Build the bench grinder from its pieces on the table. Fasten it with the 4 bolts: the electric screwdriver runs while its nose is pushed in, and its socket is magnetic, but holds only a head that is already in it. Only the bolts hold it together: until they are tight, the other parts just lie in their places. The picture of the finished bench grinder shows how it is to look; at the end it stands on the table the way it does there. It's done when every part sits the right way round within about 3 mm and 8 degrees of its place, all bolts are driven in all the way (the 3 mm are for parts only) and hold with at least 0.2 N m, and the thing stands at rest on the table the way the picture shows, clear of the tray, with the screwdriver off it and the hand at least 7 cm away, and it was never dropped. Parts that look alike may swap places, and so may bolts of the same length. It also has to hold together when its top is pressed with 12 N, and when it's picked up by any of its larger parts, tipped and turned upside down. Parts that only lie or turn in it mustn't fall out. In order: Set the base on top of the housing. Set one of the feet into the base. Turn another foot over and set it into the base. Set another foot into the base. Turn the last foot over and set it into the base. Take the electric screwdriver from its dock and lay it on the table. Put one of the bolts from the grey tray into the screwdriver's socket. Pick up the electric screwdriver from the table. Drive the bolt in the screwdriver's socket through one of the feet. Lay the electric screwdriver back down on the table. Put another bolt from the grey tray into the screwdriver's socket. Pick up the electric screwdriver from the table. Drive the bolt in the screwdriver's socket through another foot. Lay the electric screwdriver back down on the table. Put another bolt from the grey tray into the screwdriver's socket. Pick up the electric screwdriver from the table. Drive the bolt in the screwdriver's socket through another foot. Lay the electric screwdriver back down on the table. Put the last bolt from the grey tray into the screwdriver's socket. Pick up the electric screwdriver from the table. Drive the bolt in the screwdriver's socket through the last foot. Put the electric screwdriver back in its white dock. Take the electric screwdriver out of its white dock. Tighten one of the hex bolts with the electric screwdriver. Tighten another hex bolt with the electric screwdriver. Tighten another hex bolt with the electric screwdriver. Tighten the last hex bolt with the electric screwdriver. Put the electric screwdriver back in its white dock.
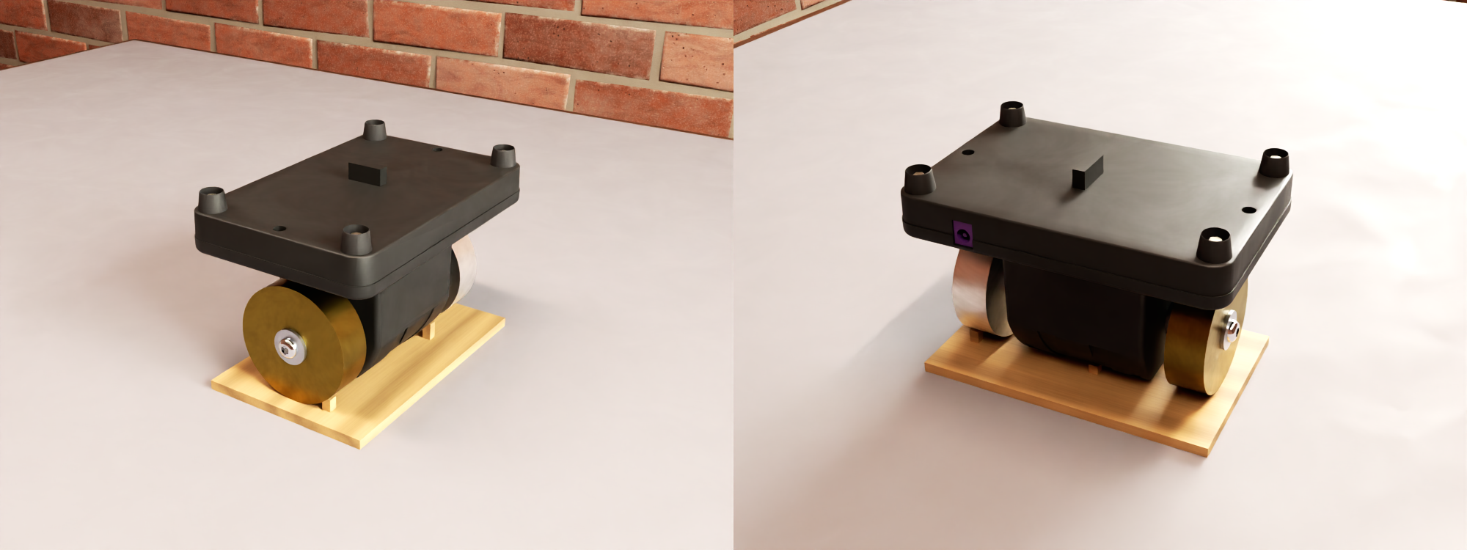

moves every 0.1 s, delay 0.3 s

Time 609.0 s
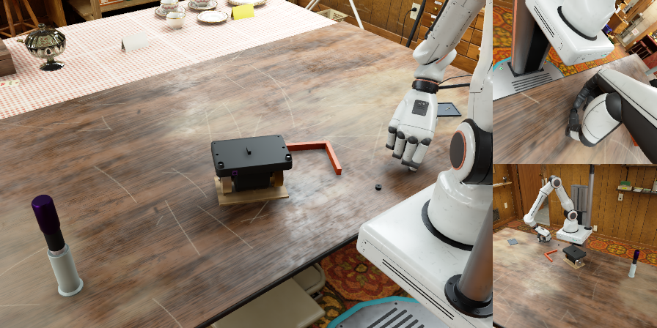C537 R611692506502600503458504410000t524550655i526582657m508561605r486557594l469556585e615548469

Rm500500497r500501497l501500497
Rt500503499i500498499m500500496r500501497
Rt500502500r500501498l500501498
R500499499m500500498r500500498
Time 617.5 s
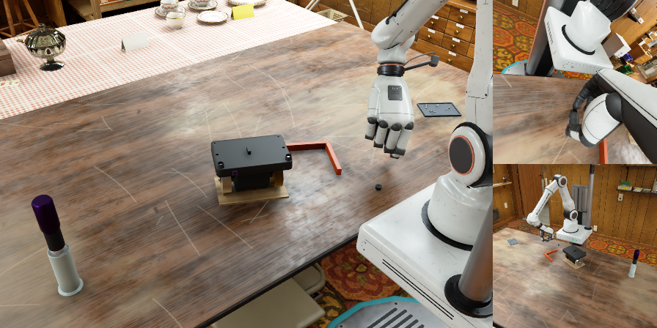C537 R591679504499600503496503400000t524550654i526580657m509562600r486558589l470557580e606545461

R466489496499482502500
R466489495500482501500
R465489495500481501500
R464489496500482502500
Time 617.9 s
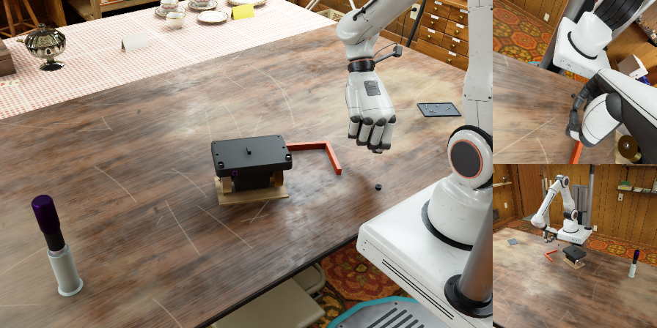C537 R575674502497600502528502404000t524550654i526580657m509562600r486558589l470557580e598545459

R464489496500482502500
R463488496501482502500
R461487495501482502500
R460487495501482502500
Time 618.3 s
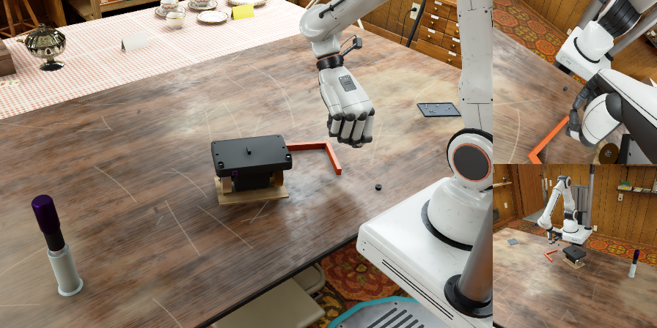C537 R558669500495600501555503416000t524550654i526580657m509562600r486558589l470557580e591546457

R458487494501483502500
R457486494501483502500
R460488494501484502500
R465492495502486502500
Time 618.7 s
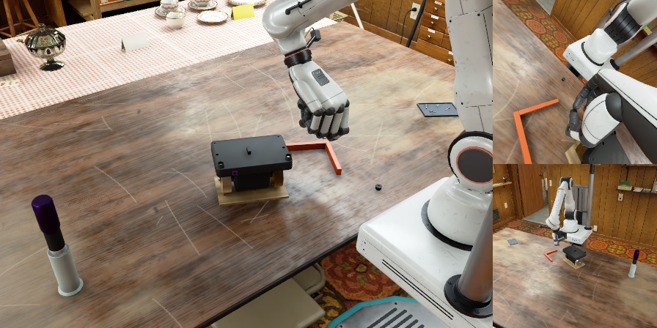C537 R540663498493600501576506435000t524550654i526580657m509562600r486558589l470557580e583548455

R473498497502490502500
R485503499501495502500
R493505500500497502500
R498505500
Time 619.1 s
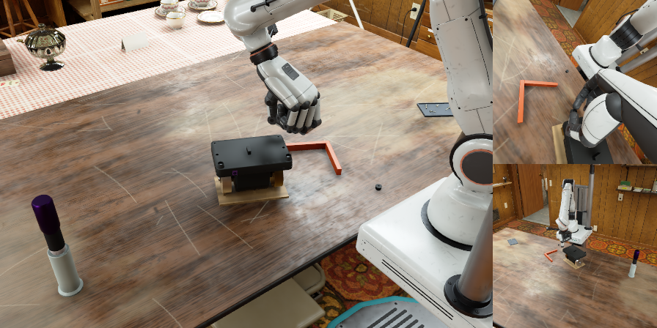C537 R525659496492600501588508453000t524550654i526580657m509562600r486558589l470557580e577550454

R500504500
hold
hold
hold
